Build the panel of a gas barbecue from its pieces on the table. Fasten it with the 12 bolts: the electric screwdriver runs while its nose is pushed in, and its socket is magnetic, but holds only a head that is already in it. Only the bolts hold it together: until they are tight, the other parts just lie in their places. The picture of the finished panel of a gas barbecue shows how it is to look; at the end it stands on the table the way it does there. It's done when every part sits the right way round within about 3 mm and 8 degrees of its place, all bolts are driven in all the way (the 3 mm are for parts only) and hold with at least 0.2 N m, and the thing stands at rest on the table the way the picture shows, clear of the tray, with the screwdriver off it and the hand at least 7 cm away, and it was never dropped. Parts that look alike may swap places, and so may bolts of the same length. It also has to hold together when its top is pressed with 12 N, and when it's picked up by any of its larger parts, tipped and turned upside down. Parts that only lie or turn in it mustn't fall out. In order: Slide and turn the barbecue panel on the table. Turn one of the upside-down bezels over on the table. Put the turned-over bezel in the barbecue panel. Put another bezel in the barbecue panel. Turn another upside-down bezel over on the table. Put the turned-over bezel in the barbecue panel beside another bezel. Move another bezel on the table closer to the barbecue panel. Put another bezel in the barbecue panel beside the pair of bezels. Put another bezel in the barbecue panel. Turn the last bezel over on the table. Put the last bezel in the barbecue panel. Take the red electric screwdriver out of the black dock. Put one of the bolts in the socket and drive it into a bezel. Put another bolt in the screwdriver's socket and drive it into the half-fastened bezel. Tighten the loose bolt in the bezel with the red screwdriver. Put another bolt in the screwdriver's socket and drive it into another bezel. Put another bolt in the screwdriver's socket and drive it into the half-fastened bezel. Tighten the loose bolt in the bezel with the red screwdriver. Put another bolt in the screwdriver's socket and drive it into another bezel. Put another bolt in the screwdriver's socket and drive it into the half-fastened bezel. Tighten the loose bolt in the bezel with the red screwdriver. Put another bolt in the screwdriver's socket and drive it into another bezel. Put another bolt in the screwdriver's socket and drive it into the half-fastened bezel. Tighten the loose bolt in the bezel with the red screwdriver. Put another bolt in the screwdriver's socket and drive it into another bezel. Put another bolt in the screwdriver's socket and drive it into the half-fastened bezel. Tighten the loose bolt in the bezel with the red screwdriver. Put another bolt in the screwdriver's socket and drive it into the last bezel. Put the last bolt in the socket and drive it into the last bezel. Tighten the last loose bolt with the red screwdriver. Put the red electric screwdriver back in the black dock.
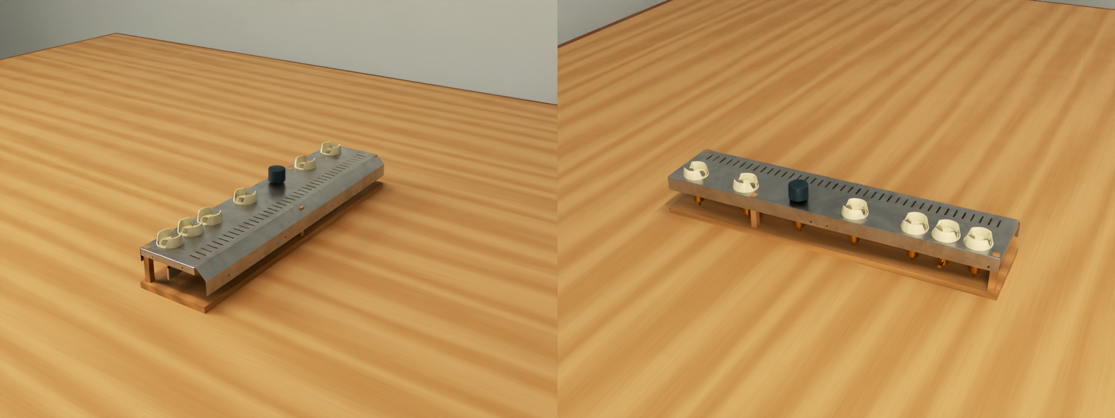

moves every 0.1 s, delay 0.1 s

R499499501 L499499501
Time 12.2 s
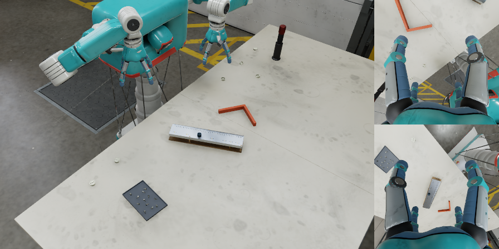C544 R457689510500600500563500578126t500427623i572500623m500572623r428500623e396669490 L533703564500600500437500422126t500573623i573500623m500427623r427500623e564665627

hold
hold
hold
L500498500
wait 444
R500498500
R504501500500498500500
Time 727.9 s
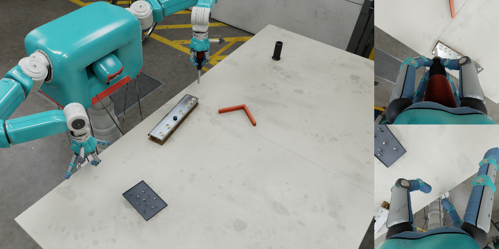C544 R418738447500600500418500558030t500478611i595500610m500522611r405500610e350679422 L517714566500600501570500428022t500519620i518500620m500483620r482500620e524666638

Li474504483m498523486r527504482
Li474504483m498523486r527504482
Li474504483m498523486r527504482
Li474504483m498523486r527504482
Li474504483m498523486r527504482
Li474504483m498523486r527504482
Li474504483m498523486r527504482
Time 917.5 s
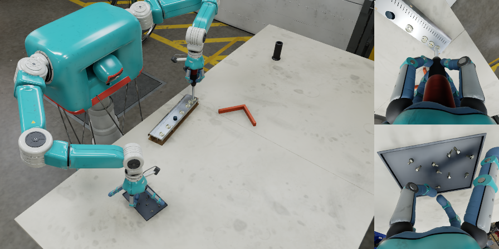C544 R459767425497599487482487403004t500491612i596500609m500509611r404500609e390696426 L511732560498600501422498562022t500519620i518500620m500483619r482500620e527670630

Li473502481m503524484r526502483
Li473502481m503524484r526502483
Li473502481m503524484r526502483
Li473502481m503524484r526502483
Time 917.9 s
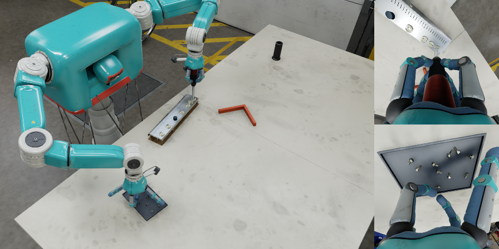C544 R459767425497599487482487403004t500491612i596500609m500509611r404500609e390696426 L511732560498600501422498562022t500519620i518500620m500483619r482500620e527670630

Li473502481m503524484r526502483
Li473502481m503524484r526502483
Li473502481m503524484r526502483
Li473502481m503524484r526502483
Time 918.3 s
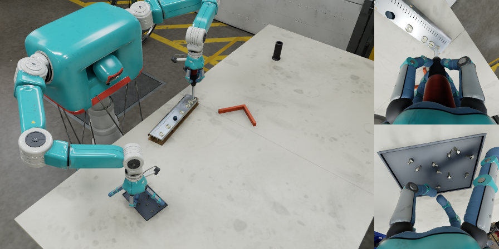C544 R459767425497599487482487403004t500491612i596500609m500509611r404500609e390696426 L511732560498600501422498562022t500519620i518500620m500483619r482500620e527670630

Li473502481m503524484r526502483
Li473502481m503524484r526502483
Li473502481m503524484r526502483
Li473502481m503524484r526502483
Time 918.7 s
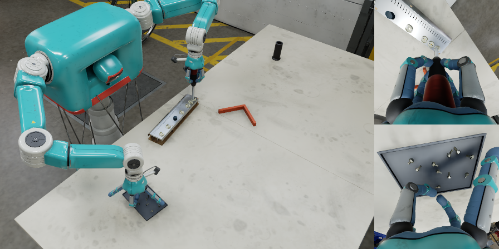C544 R459767425497599487482487403004t500491612i596500609m500509611r404500609e390696426 L511732560498600501422498562022t500519620i518500620m500483619r482500620e527670630

Li473502481m503524484r526502483
Li473502481m503524484r526502483
Li473502481m503524484r526502483
L498499500i473502481m503524484r526502483
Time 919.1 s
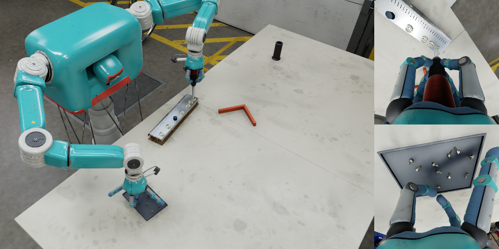C544 R459767425497599487482487403004t500491612i596500609m500509611r404500609e390696426 L511732560498600501422498562022t500519620i518500620m500483619r482500620e527670630

L498499499i473502481m503524484r526502483
L498499499i473502481m503524484r526502483
L498498499i473502481m503524484r526502483
Li473502481m503524484r526502483
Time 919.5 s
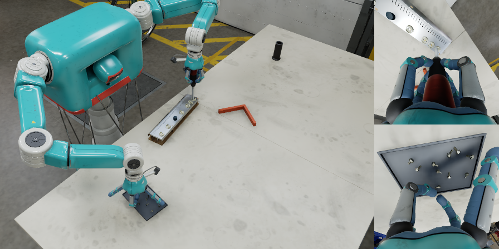C544 R459767425497599487482487403004t500491612i596500609m500509611r404500609e390696426 L510733560498600501422497562022t500519620i518500620m500483619r482500620e527670629

Li473502481m503524484r526502483
L501497501i473502481m503524484r526502483
L501497502499500501500i473502481m503524484r526502483
Li473502481m503524484r526502483
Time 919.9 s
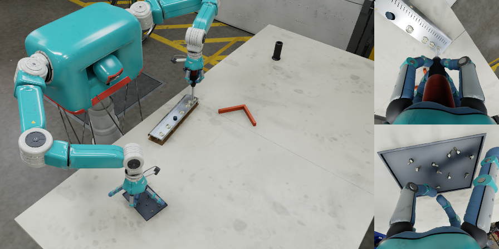C544 R459767425497599487482487403004t500491612i596500609m500509611r404500609e390696426 L511733560497600501422497562022t500519620i518500620m500483619r482500620e527670629

Li473502481m503524484r526502483
Li473502481m503524484r526502483
L500497500i473502481m503524484r526502483
Li473502481m503524484r526502484
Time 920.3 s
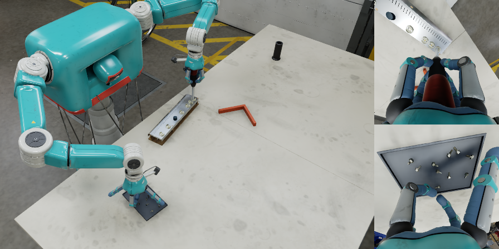C544 R459767425497599487482487403004t500491612i596500609m500509611r404500609e390696426 L511733560497600500422497562022t500519620i518500620m500483619r482500620e527670630

Li473502481m503524484r526502483
Li473502481m503524484r526502483
Li473502481m503524484r526502483
Li473502481m503524484r526502483
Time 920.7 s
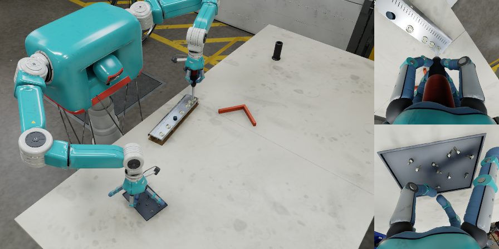C544 R459767425497599487482487403004t500491612i596500609m500509611r404500609e390696426 L511733560497600500422497562022t500519620i518500620m500483619r482500620e527670630

Li473502481m503524484r526502483
L499498501i473502481m503524484r526502483
Li473502481m503524484r526502483
Li473502481m503524484r526502483
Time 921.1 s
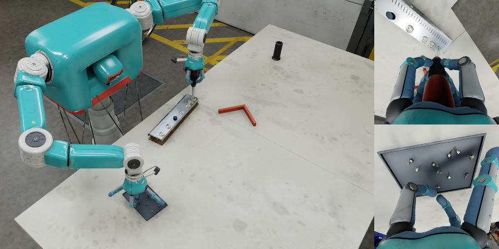C544 R459767425497599487482487403004t500491612i596500609m500509611r404500609e390696426 L511733560497600500422497562022t500519620i518500620m500483619r482500620e527670630

Li473502481m503524484r526502483
Li473502481m503524484r526502483
Li473502481m503524484r526502483
Li473502481m503524484r526502483
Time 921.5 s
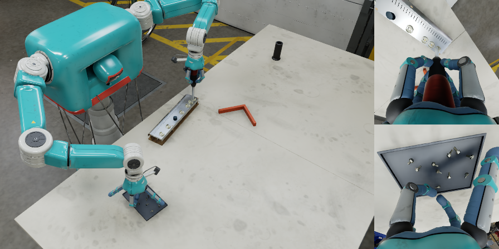C544 R459767425497599487482487403004t500491612i596500609m500509611r404500609e390696426 L511733560497600500422497562022t500519620i518500620m500483619r482500620e527670630

Li473502481m503524484r526502483
L499498500i473502481m503524484r526502483
Li473502481m503524484r526502483
Li473502481m503524484r526502483
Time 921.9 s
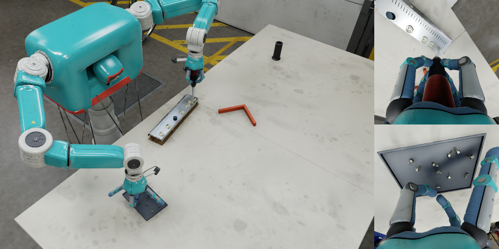C544 R459767425497599487482487403004t500491612i596500609m500509611r404500609e390696426 L511733560497600500422497562022t500519620i518500620m500483619r482500620e527670630

L499499501i473502481m503524484r526502483
L499500501i473502481m503524484r526502483
Li473502481m503524484r526502483
Li473502481m503524484r526502483
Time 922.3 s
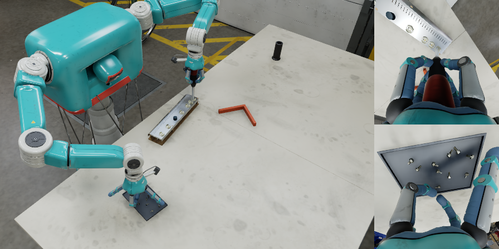C544 R459767425497599487482487403004t500491612i596500609m500509611r404500609e390696426 L511733560497600500422497562022t500519620i518500620m500483619r482500620e527670630

Li473502481m503524484r526502483
Li473502481m503524484r526502483
Li473502481m503524484r526502483
Li473502481m503524484r526502483
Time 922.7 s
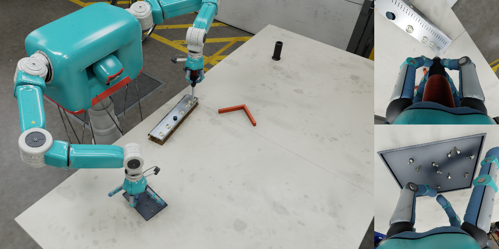C544 R459767425497599487482487403004t500491612i596500609m500509611r404500609e390696426 L511733560497600500422497562022t500519620i518500620m500483619r482500620e527670630

Li473502481m503524484r526502483
Li473502481m503524484r526502483
Li473502481m503524484r526502483
Li473502481m503524484r526502483
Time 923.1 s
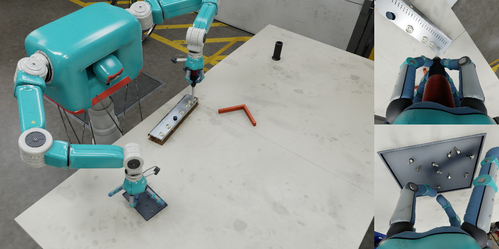C544 R459767425497599487482487403004t500491612i596500609m500509611r404500609e390696426 L511733560497600500422497562022t500519620i518500620m500483619r482500620e527670630

Li473502481m503524484r526502483
Li473502481m503524484r526502483
Li473502481m503524484r526502483
Li473502481m503524484r526502483
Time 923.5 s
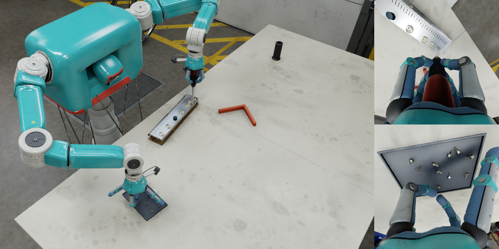C544 R459767425497599487482487403004t500491612i596500609m500509611r404500609e390696426 L511733560497600500422497562022t500519620i518500620m500483619r482500620e527670630

Li473502481m503524484r526502483
Li473502481m503524484r526502483
Li473502481m503524484r526502483
Li473502481m503524484r526502483
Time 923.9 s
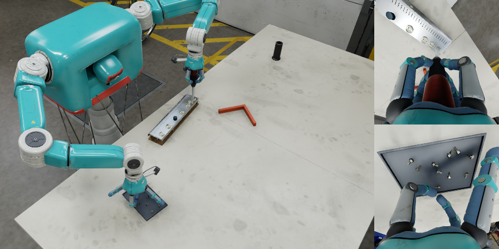C544 R459767425497599487482487403004t500491612i596500609m500509611r404500609e390696426 L511733560497600500422497562022t500519620i518500620m500483619r482500620e527670630

Li473502481m503524484r526502483
Li473502482m503524485r526502484
Li473502482m503524485r526502484
Li473502481m503524484r526502483
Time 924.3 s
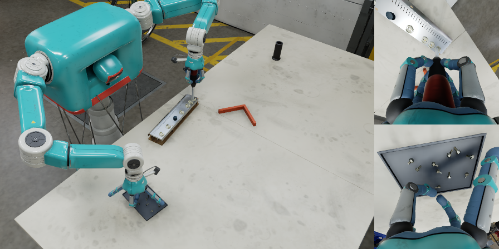C544 R459767425497599487482487403004t500491612i596500609m500509611r404500609e390696426 L511733560497600500422497562022t500519620i518500620m500483619r482500620e527670630

Li473502481m503524484r526502483
Li473502481m503524484r526502483
Li473502482m503524485r526502484
Li473502482m503524485r526502484
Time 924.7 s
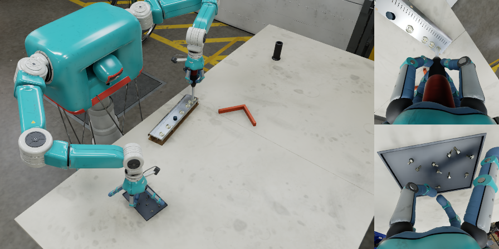C544 R459767425497599487482487403004t500491612i596500609m500509611r404500609e390696426 L511733560497600500422497562022t500519620i518500620m500483619r482500620e527670630

Li473502481m503524484r526502483
Li473502481m503524484r526502483
Li473502481m503524484r526502483
Li473502482m503524485r526502484
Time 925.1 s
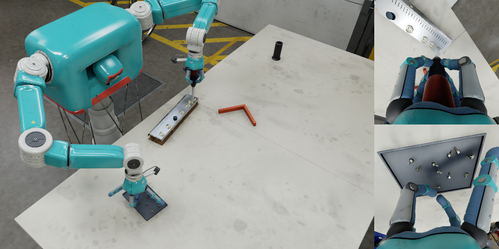C544 R459767425497599487482487403004t500491612i596500609m500509611r404500609e390696426 L511733560497600500422497562022t500519620i518500620m500483619r482500620e527670630

Li473502482m503524485r526502484
Li473502481m503524484r526502483
Li473502481m503524484r526502483
Li473502481m503524484r526502483
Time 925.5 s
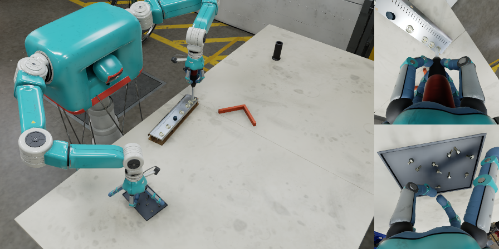C544 R459767425497599487482487403004t500491612i596500609m500509611r404500609e390696426 L511733560497600500422497562022t500519620i518500620m500483619r482500620e527670630

Li473502482m503524485r526502484
Li473502482m503524485r526502484
Li473502481m503524484r526502483
Li473502481m503524484r526502483
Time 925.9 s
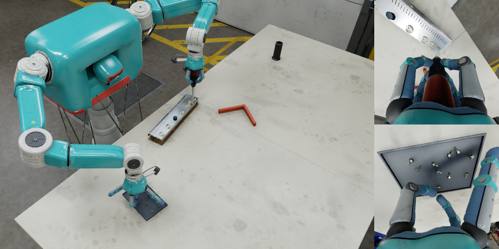C544 R459767425497599487482487403004t500491612i596500609m500509611r404500609e390696426 L511733560497600500422497562022t500519620i518500620m500483619r482500620e527670630

Li473502482m503524485r526502484
Li473502482m503524485r526502484
Li473502482m503524485r526502484
Li473502481m503524484r526502483
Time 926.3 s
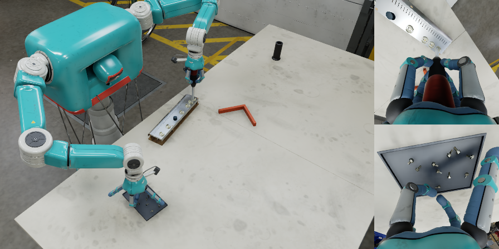C544 R459767425497599487482487403004t500491612i596500609m500509611r404500609e390696426 L511733560497600500422497562022t500519620i518500620m500483619r482500620e527670630

Li473502481m503524484r526502483
Li473502482m503524485r526502484
Li473502482m503524485r526502484
L500500500i473502482m503524485r526502484
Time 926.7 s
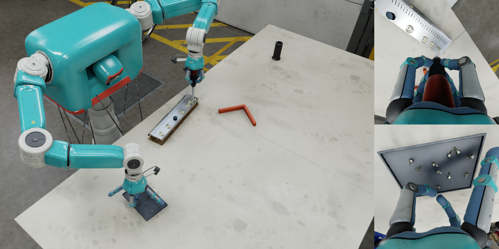C544 R459767425497599487482487403004t500491612i596500609m500509611r404500609e390696426 L511733560497600500422497562022t500519620i518500620m500483619r482500620e527670630

L500501500i473502481m503524484r526502483
L499502501i473502481m503524484r526502483
L499503501i473502482m503524485r526502484
Li473502482m503524485r526502484
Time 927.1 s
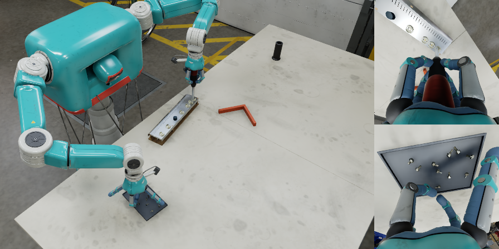C544 R459767425497599487482487403004t500491612i596500609m500509611r404500609e390696426 L511733560497600500422497562022t500519620i518500620m500483619r482500620e527670630

Li473502482m503524485r526502484
L499502501i473502482m503524485r526502484
Li473502482m503524485r526502484
L499502501i473502482m503524485r526502484
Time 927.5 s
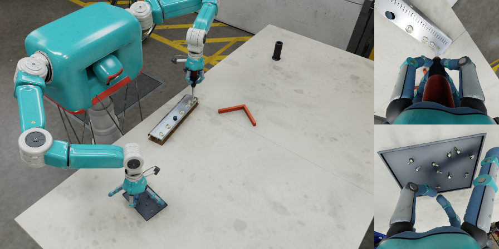C544 R459767425497599487482487403004t500491612i596500609m500509611r404500609e390696426 L511734560497600500422497562022t500519620i518500620m500483619r482500620e527670630

Li473502482m503524485r526502484
Li473502482m503524485r526502484
L499502501i473502482m503524485r526502484
Li473502482m503524485r526502484
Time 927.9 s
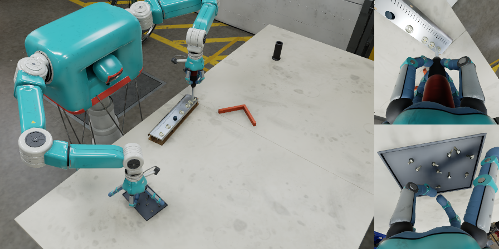C544 R459767425497599487482487403004t500491612i596500609m500509611r404500609e390696426 L511734560497600500422497562022t500519620i518500620m500483619r482500620e527670630

Li473502482m503524485r526502484
Li473502482m503524485r526502484
L499502501i473502482m503524485r526502484
Li473502482m503524485r526502484
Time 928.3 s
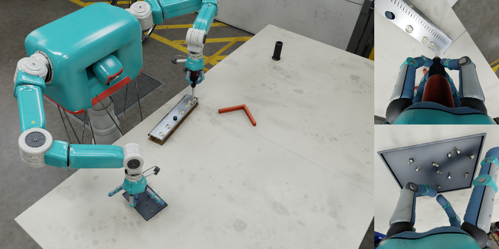C544 R459767425497599487482487403004t500491612i596500609m500509611r404500609e390696426 L511734560497600500421498562022t500519620i518500620m500483619r482500620e527671630

Li473502482m503524485r526502484
Li473502482m503524485r526502484
Li473502482m503524485r526502484
Li473502482m503524485r526502484
